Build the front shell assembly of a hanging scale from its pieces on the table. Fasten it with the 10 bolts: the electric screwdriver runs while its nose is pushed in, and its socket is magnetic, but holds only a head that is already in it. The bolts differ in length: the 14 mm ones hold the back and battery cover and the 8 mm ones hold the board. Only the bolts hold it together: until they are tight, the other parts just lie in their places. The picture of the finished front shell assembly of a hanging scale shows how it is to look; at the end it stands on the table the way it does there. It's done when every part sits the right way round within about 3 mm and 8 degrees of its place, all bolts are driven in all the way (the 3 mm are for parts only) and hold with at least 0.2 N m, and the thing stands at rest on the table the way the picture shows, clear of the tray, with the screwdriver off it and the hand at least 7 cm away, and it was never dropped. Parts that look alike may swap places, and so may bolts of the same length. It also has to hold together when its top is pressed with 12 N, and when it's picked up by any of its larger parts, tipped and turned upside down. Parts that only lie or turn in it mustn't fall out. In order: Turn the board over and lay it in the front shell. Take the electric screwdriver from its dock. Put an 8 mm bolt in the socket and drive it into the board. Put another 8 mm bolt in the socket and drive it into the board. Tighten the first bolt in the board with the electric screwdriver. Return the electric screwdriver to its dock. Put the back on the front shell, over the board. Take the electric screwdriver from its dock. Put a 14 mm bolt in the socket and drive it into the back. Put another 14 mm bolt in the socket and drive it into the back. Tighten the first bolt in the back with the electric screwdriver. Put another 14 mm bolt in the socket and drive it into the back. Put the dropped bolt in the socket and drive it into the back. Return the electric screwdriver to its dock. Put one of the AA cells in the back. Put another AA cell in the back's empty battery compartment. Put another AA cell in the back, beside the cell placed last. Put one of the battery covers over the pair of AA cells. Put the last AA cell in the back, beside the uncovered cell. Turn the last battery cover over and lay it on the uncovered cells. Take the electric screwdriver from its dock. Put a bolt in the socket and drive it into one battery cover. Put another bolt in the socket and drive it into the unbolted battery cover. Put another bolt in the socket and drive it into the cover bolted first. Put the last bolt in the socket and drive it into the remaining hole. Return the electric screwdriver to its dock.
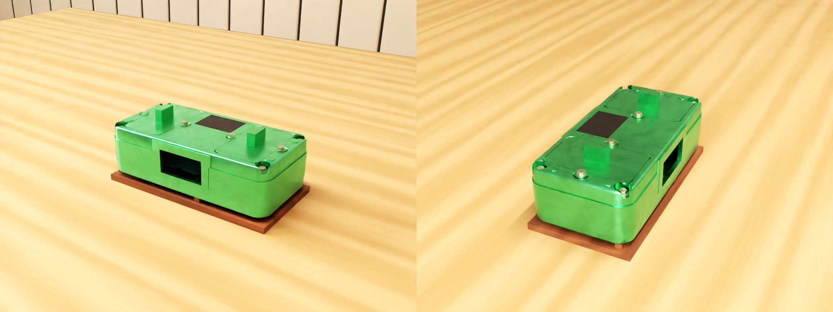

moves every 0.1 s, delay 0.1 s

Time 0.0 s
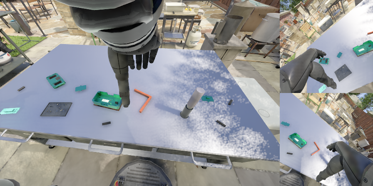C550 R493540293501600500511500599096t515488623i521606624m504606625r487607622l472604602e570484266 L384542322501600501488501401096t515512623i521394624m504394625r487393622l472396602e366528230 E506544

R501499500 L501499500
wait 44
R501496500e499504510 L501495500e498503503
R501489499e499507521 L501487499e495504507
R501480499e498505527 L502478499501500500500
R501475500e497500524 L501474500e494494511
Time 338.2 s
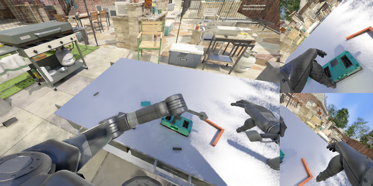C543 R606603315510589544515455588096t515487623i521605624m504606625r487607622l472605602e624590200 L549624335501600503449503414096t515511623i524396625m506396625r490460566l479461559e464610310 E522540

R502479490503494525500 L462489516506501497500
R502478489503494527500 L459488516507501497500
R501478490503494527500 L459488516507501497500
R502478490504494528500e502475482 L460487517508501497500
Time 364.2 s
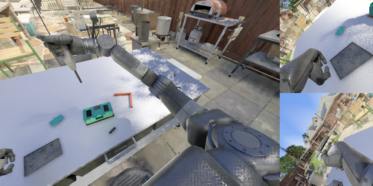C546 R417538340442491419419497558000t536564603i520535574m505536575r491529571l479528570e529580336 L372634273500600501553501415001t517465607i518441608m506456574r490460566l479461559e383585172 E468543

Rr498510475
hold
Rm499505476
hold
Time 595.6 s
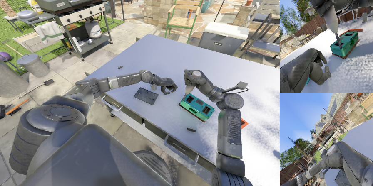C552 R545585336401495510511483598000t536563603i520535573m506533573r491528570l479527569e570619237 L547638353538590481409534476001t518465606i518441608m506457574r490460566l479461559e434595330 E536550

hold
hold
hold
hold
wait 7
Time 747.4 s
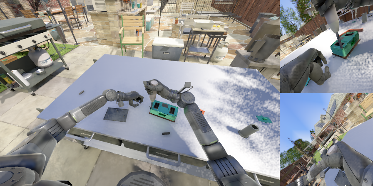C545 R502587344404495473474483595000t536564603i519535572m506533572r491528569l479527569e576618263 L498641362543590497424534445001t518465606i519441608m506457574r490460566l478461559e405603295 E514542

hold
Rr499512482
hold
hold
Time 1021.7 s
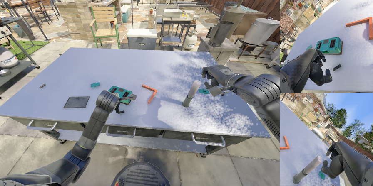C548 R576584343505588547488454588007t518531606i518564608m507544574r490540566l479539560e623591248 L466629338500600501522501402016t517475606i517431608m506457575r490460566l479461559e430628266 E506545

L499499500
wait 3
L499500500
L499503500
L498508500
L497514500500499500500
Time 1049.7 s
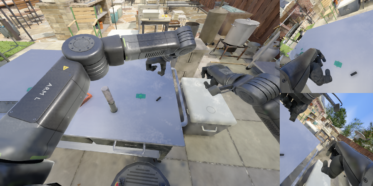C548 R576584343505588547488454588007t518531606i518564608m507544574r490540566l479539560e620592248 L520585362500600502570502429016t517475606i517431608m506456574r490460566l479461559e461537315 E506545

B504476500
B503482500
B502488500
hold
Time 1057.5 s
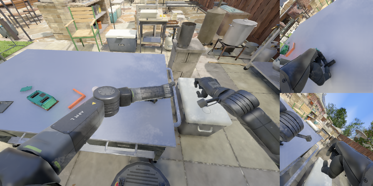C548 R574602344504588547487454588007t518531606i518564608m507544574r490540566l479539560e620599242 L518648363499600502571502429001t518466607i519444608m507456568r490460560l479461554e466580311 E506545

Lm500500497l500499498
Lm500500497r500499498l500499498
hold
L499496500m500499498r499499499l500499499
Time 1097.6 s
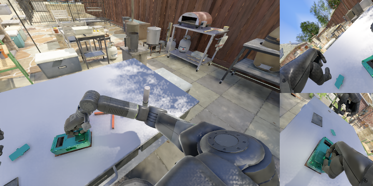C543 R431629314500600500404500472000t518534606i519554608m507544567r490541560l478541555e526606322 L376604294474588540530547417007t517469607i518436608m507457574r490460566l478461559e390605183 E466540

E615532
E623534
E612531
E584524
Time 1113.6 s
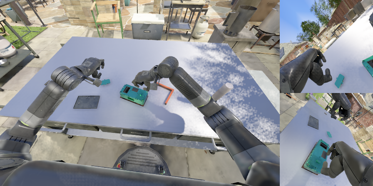C554 R501618341496600503410495543012t517527607i517566608m506543574r490540566l479539559e581601286 L447600360505588547471546416013t517473607i518433608m507457574r490460566l478461559e386602266 E506551

R533491499506512502500 L476512503495483497500
R540490499506514503500 L472515504494479496500
R545489500506516503500 L469518506493476495500
R546489501507517503500 L467520507493475495500
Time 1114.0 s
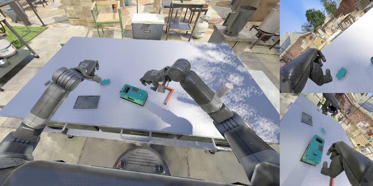C554 R511615341495599510417490554012t517527607i517566608m506543574r490540566l479539559e591602279 L438604362501591543489542410016t517475607i518431607m507457574r490460566l478461559e389605265 E506551

R546489501507517503500 L466521507493475495500
R547489500507517503500 L465521507493475495500
R547489500507517503500 L465521507493474495500
R547490500507517503500e521502469 L465520506492474495500
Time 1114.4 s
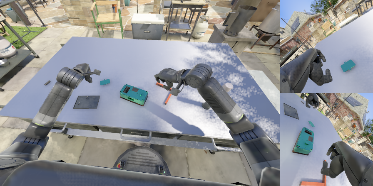C554 R531611342494597522434479573012t517527607i517566608m506543574r490540566l479539559e602603268 L422614365495595531528531409016t517475607i518431607m507457574r490460566l478461559e394610266 E506551

R547489501507516503500 L465519506492475495500
R547488501507517503500 L464518507493475495500
R546489501507517502500 L466519507493475495500
R546490501507517502500 L465520507493474495500
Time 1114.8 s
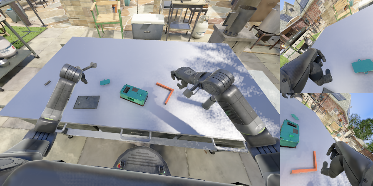C554 R550607343496594533454469583012t517527607i517566608m506543574r490540566l479539559e611603256 L407623367494598519560519422016t517475607i518431607m507457574r490460566l478461559e399612271 E506551

R545491501507517503500 L465521507493475496500e510495521
R542491500507516503500 L466519508493477496500
R537492500506514502500 L470516507494480496500
R529492501505511501500 L477512504495483497500
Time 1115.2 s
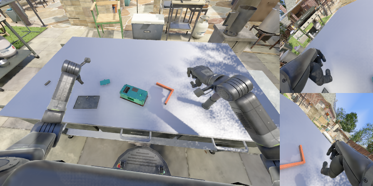C554 R566603344500591541473461588012t517527607i517566608m506543574r490540566l479539559e616602245 L395631370496600508582508443016t517475607i518431607m507457574r490460566l478461559e404610279 E506551

R521494501503508501500 L484508502497489498500
R514495500502505501500 L489505501498493499500
R507497500501503500500
hold
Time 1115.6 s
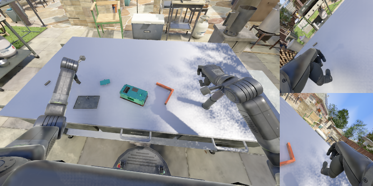C554 R577601345504589546487455588012t517527607i517566608m506543574r490540566l479539559e617602241 L385636371499600501592501462016t517475607i518431607m507457574r490460566l478461559e406607284 E506551

L500499500
hold
hold
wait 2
B500504500
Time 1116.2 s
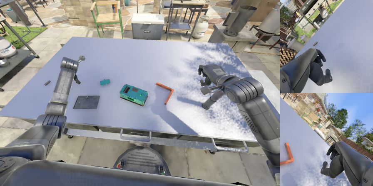C554 R578600345505588546488454588012t517527607i517566608m506543574r490540566l479539559e617602241 L385636372499600501593501463016t517475607i518431607m507457574r490460566l478461559e406607284 E506551

B500514500
B499527500
R495498499 B499540500
B499550500
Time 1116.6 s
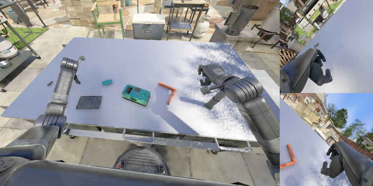C554 R577601345505588546488454588012t517527607i517566608m506543574r490540566l479539559e617602241 L384636372498600501593502463016t517475607i518431607m507457574r490460566l478461559e406607284 E506551

B499557500
B498561500
B498562500
L501498499 B498560500
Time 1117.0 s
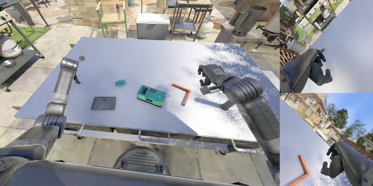C554 R578600345505588546488455588012t517527607i517566608m506543574r490540566l479539559e620602241 L385636372499600501593501463016t517475607i518431607m507457574r490460566l478461559e409607284 E506551

B499555500
B499547499
B499537499
B499526500
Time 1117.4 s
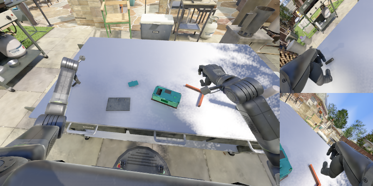C554 R579600345506588546488455588012t517527607i517566608m506543574r490540566l479539559e620602240 L386637372499600501593501463016t517475607i518431607m507457574r490460566l478461559e409607284 E506551

B500511500
hold
hold
hold
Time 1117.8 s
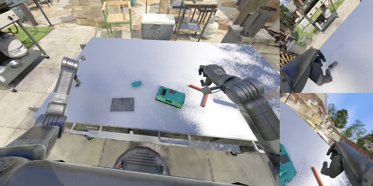C554 R579600345506588546488454588012t517527607i517566608m506543574r490540566l479539559e618602240 L386636372499600501593501463016t517475607i518431607m507457574r490460566l478461559e407607285 E506551

hold
hold
hold
hold
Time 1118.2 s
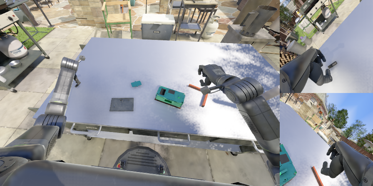C554 R578600345505588546488455588012t517527607i517566608m506543574r490540566l479539559e617602241 L385636372499600501593501463016t517475607i518431607m507457574r490460566l478461559e406607284 E506551

hold
hold
hold
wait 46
L498504499
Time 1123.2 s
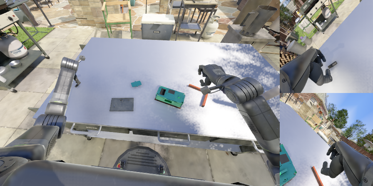C554 R578600345505588546488454588012t517527607i517566608m506543574r490540566l479539559e617602241 L385636372499600501593501463016t517475607i518431607m507457574r490460566l478461559e406607284 E506551

L496510498500499500500
L493517498500498500500
L493521499
L494520499501499500500
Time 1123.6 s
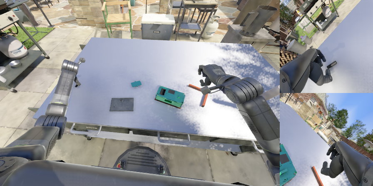C554 R578600345505588546488454588012t517527607i517566608m506543574r490540566l479539559e617602241 L384640371499600501593501464016t517475607i518431607m507457574r490460566l478461559e406608284 E506551

L498515499
L500507499
L501501499500500500500
L500499499
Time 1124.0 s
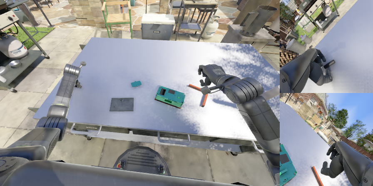C554 R578600345505588546488454588012t517527607i517566608m506543574r490540566l479539559e617602241 L382647371499600501594501465016t517475607i518431607m507457574r490460566l478461559e407609283 E506551

hold
L500499500
hold
Lt500498500i500501501
Lt500495500i500505501
Li500505500
Li500506500
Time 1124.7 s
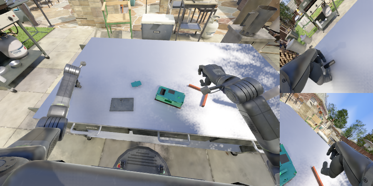C554 R578600345505588546488454588012t517527607i517566608m506543574r490540566l479539559e617602241 L382647371499600501594501465011t517472607i518434608m507457574r490460566l478461559e407609283 E506551

Lt500498500i501505500
Li501505500
Lt500498500i501506500
Lt500497500i500505500
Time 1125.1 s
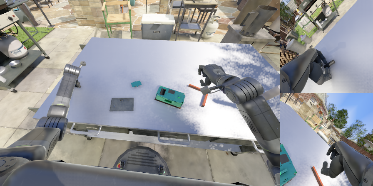C554 R578600345505588546488454588012t517527607i517566608m506543574r490540566l479539559e617602241 L382647371499600501594501465005t517469607i518441608m507457574r490460566l478461559e407609283 E506551

Lt500496500i500505500
Lt500499499i500501499
Lt501498498i501504497m500500499
Lt501495496i502507495m500500497r500500497l500500498
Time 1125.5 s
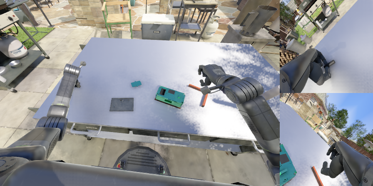C554 R578600345505588546488454588012t517527607i517566608m506543574r490540566l479539559e617602241 L382646371499600501594501465002t517467607i518444608m507457574r490460566l478461559e407609283 E506551

Lt501491496i502509495l501500497
Lm500500497r500500497
Lt500491495i501511494m500500497r500500497l501499498
Lm500500497l500500498
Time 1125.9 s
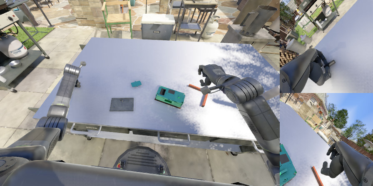C554 R578600345505588546488454588012t517527607i517566608m506543574r490540566l479539559e617602241 L382647371499600501594501465001t518467607i519444608m507457571r490460563l479461556e407609283 E506551

Lm500500497r500500497l500500498
Lm500500497l500500498
Lm500500497r500499497l500499498
Lm500500497l500499498
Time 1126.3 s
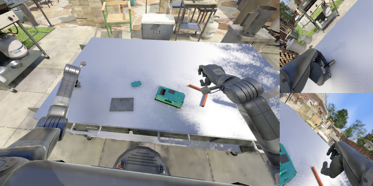C554 R578600345505588546488454588012t517527607i517566608m506543574r490540566l479539559e617602241 L382647371499600501594501465001t518467607i519444608m507456567r490460559l479460554e407609283 E506551

Lm500500497r500499498l500499498
Lm500499498r500499498
L500495499l500499499
L500490499m500499499r500499499
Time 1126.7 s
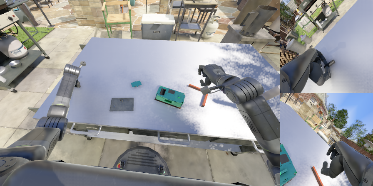C554 R578600345505588546488454588012t517527607i517566608m506543574r490540566l479539559e617602241 L382647371499600501594501465002t518467607i519444608m507456563r490459557l478459552e407609283 E506551

L500481500r499498499
L500472501
L507469499500503500500
L517473497499509501500
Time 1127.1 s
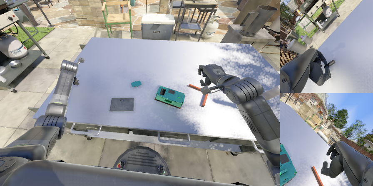C554 R578600345505588546488454588012t517527607i517566608m506543574r490540566l479539559e617602241 L382638371499600502593501465002t518467607i519444608m507455563r490457556l478458551e406608284 E506551

L530482495499517502500
L541490493499524502500
L548496493499527501500e496508484
L549497494499528501500
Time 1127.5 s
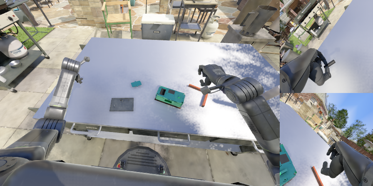C554 R578600345505588546488455588012t517527607i517566608m506543574r490540566l479539559e617602241 L393632370497600501584503446002t518467607i519444608m507455563r489457556l478458551e405609281 E506551

L548497495499528502500
L548498494499528502500
L547498493499528501500
L547498493499528501500
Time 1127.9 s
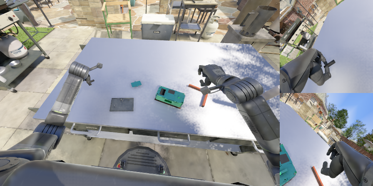C554 R578601345505588546488454588012t517527607i517566608m506543574r490540566l479539559e617602241 L415632367494600501553504415002t518467607i519444608m507455563r489457556l478458551e404612277 E506551

L547498493499528501500
L547498494499529501500
L547497494499529501500
L547496495499528502500
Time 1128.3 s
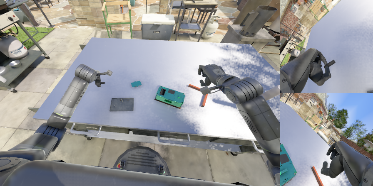C554 R578601345505588546488454588012t517527607i517566608m506543574r490540566l479539559e617602241 L434631365492600502516503401002t518467607i519444608m507455563r489457556l478458551e405613276 E506551

L548496494499528502500
L548496494499528501500
L548497494499528501500
L547497494500528501500
